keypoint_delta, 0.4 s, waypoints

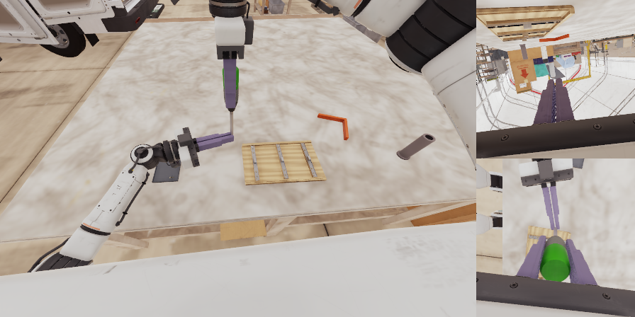R -21 249 364, -2 100 0, -9 0 100, 37. L -29 398 360, 93 8 37, -37 0 93, 3. Base. Camera 547, 0 82 57, 100 0 0

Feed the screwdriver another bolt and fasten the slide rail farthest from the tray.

R500501500499499510501499490 L500506499495498515506498487 B500500500
